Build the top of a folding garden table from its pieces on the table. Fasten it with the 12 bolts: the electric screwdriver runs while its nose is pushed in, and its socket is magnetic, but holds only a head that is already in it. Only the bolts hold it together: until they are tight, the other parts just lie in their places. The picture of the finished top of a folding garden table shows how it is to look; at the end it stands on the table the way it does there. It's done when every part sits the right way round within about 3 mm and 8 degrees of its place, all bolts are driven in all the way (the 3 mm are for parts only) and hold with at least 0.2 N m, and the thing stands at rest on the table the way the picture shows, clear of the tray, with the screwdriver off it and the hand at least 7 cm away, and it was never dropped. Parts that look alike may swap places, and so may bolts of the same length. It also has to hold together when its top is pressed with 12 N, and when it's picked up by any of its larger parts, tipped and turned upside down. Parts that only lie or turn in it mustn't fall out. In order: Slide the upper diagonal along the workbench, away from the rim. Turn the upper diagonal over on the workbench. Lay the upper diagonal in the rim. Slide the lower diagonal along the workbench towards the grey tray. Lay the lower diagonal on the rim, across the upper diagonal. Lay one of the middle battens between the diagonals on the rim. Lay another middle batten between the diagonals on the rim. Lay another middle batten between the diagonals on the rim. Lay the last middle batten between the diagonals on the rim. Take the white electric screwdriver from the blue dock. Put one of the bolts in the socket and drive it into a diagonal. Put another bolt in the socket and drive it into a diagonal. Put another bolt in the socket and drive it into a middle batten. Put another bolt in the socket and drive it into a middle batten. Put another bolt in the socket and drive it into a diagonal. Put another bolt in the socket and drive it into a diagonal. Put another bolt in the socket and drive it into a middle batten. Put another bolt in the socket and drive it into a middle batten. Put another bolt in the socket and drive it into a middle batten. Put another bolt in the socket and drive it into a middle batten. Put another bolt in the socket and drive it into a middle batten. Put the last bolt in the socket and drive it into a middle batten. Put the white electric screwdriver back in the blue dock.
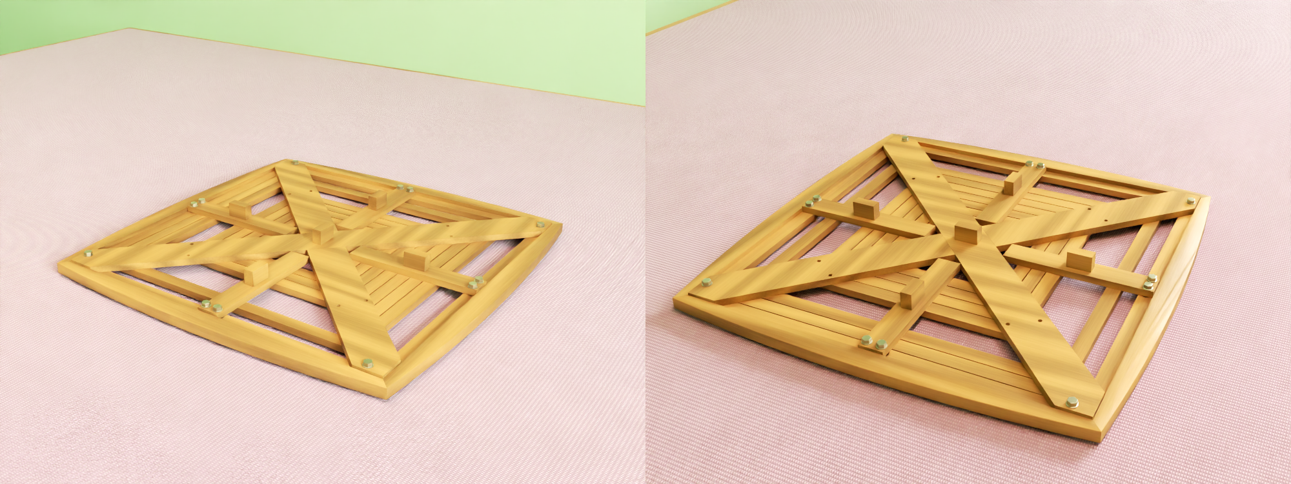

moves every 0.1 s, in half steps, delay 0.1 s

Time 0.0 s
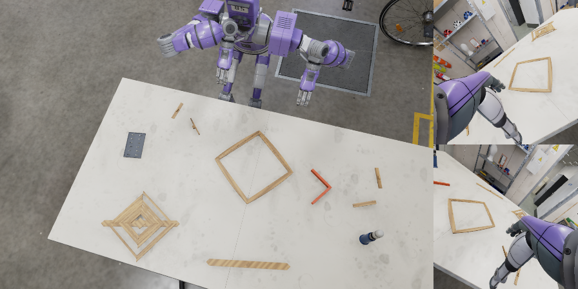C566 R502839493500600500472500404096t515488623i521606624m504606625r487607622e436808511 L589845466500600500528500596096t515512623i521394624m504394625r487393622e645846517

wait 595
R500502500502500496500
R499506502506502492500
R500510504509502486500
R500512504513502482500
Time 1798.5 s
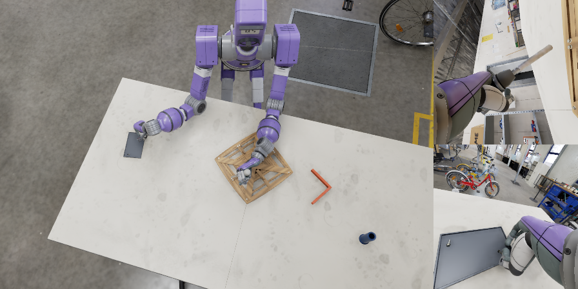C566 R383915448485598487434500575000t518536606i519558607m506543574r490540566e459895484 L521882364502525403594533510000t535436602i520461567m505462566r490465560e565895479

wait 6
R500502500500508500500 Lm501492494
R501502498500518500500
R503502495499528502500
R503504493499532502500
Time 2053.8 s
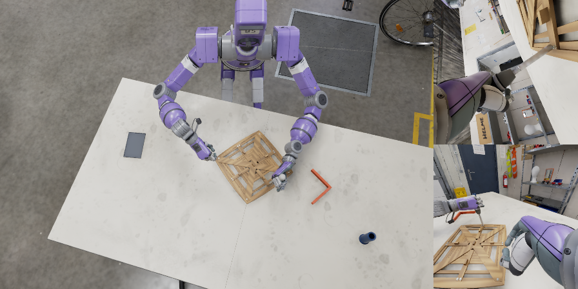C566 R481877409554583515531497405000t517537607i518558608m506543574r490541566e418866488 L567886357521519404593525525000t535436602i520461567m505462566r490465560e613880476

R421428540497500501500 L517506497502500514500
R418428543496502503500 L505496498500500504500
R415432544496502503500 L500486500
R421448544489506508500 L499476502
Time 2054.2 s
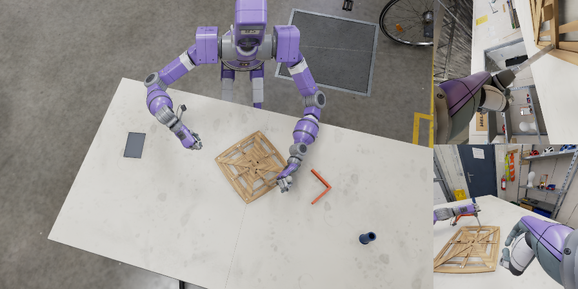C566 R464862418553584512529495405000t517537607i518558608m506543574r490541566e408856499 L571888356519522404590534526000t535436602i520461567m505462566r490465560e613881477

R438472537480510515500 L499470502m500492494
R452488535474512521500 L502470501
R460494532475512524500 L502476501
R463498531478514527500 L500486500i501492491m501492493
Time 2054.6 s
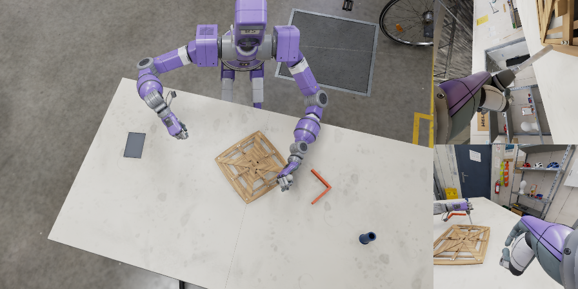C566 R451857425543590495524484404000t517537607i518558608m506543574r490541566e402849515 L571882357519522404590534526000t535436602i520461567m505462566r490465560e616877476

R459500531481516531500 L498494499
R457498530485516533500
R459498529486516533500
R466500524490514531500 Lm500492494
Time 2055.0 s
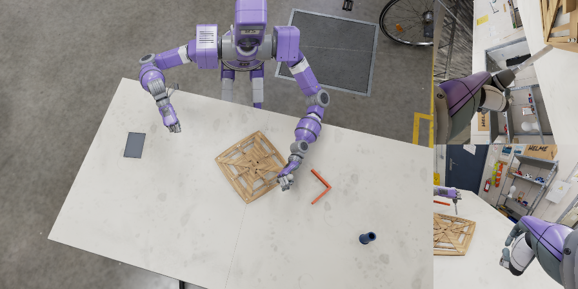C566 R442857431521595479518475405000t517537607i518558608m506543574r490541566e404858522 L571881357519522404591534526000t535436602i520461567m506462566r491465560e616877475

R473500520494512526500
R483498512499506517500
R491500505
R497500501
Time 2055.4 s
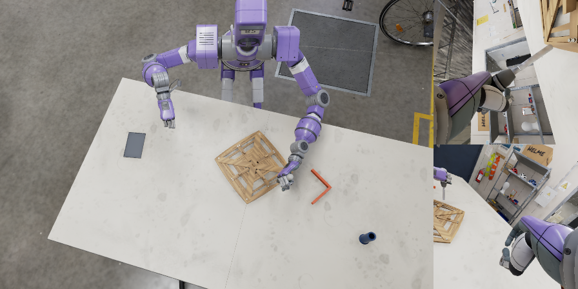C566 R437857434504596474515474405000t517537607i518558608m506543574r490541566e405860524 L571881357519522404591534526000t535436602i520461567m506462566r491465560e616877476

L500500500
hold
hold
Lm499492494r499492494
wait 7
Lm500492494
hold
hold
Lm501492493
hold
hold
hold
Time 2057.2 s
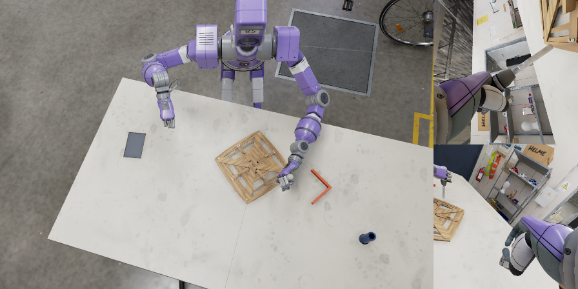C566 R437857434504597474515474405000t517537607i518558608m506543574r490541566e405860524 L571881357519522404590534526000t535436602i520461567m505462566r490465560e616877476

hold
hold
Lm500492494
hold
hold
hold
hold
Lm499492494
hold
hold
hold
hold
hold
hold
hold
hold
Lm501492493
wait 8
Lm499492494
Lr500493493
hold
hold
hold
hold
hold
hold
Lm500492494
Lr499492494
hold
hold
hold
hold
Lm501492493
hold
hold
hold
Lm500492494
hold
hold
hold
hold
hold
Lm499492494
hold
hold
hold
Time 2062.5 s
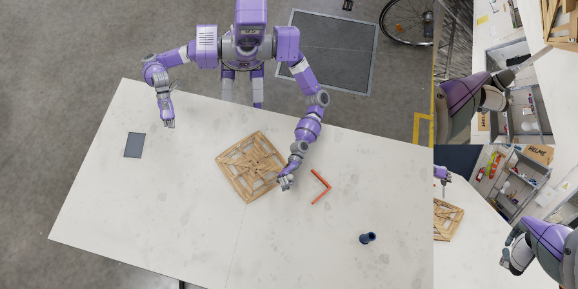C566 R437857434504597474515474405000t517537607i518558608m506543574r490541566e405860524 L571881357519522404590534526000t535436602i520462566m506462566r490465560e616877476

hold
hold
hold
hold
hold
hold
hold
Li501492490m501492493
hold
hold
hold
Lm500492494
hold
hold
hold
hold
Li500492491
Lm499492494
hold
hold
hold
Li501492491
Lr499492494
hold
hold
hold
Lm501492494
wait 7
Li501492491
Lm499492494
hold
hold
hold
hold
hold
Lr499493493
hold
Lm501493493
hold
hold
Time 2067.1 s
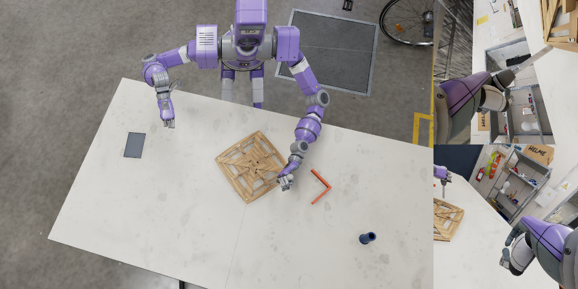C566 R437857434504597474515474405000t517537607i518558608m506543574r490541566e405860524 L571881357519522404590534526000t535436602i520462566m506463566r490465560e616877476

Lm500492494
Lr500492494
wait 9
Lr499492494
hold
Lm499492494
hold
hold
hold
Lm500492494
hold
hold
hold
hold
hold
hold
hold
Lm501492494
hold
hold
hold
hold
hold
hold
hold
Lm499492494
hold
hold
hold
hold
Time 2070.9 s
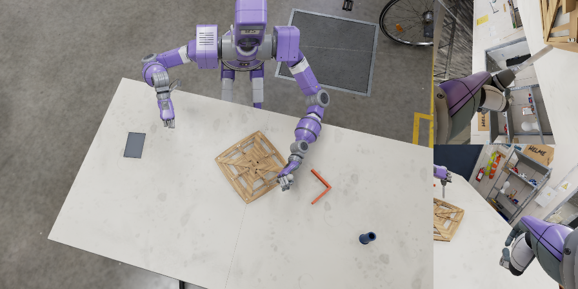C566 R437857434504597474515474405000t517537607i518558608m506543574r490541566e405860524 L571881357519522404590534526000t535436602i520462567m505462566r490465560e616877476

hold
hold
hold
hold
hold
hold
Lm501492494
hold
hold
hold
hold
hold
hold
Lm499492493
hold
hold
hold
hold
hold
Lm500492494
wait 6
L500494500501500498500
L500476500500500491500
L498456499498500481500i501491492m501492494
L498434499496500471500
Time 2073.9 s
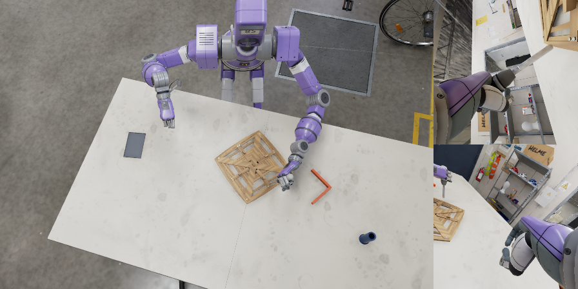C566 R437857434504597474515474405000t517537607i518558608m506543574r490541566e405860524 L571878356520520404592530525000t535436602i520462567m505462566r490465560e619873474

L498426499494500466500
L500420500493500463500
L499426502495500464500
L499438502499500471500
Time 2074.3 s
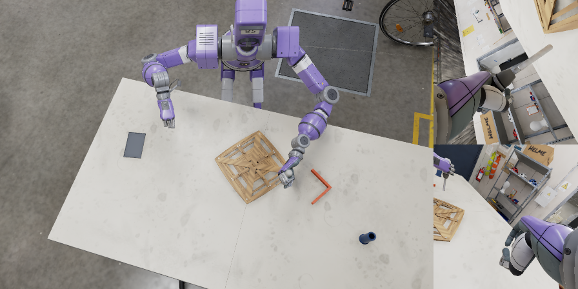C566 R437857434504597474515474405000t517537607i518558608m506543574r490541566e405860524 L571865356524510403596511525000t535436602i520461567m506462566r490465560e624861470

L500458500499500479500m499492493
L500478500i500492491
L500492500
L500498500502502501500
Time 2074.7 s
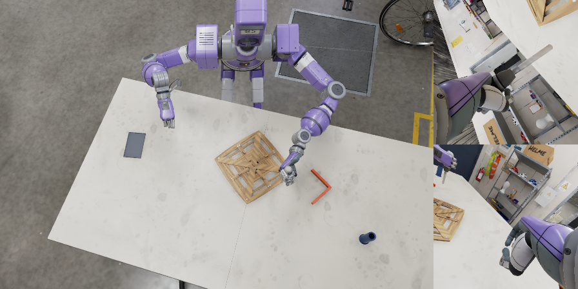C566 R437857434504597474515474405000t517537607i518558608m506543574r490541566e405860524 L571855356525504403597496525000t535436602i520461567m505462566r490465560e627849468

hold
Li501492491
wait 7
Li501492490
B500503498
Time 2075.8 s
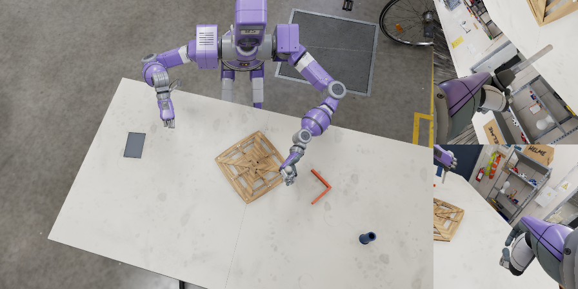C566 R437857434504597474515474405000t517537607i518558608m506543574r490541566e405860524 L571855356524504403597496524000t535436602i520461567m505462566r490465560e627849468

Lm501492494 B500507493
B499512488
B499517484
B499522481
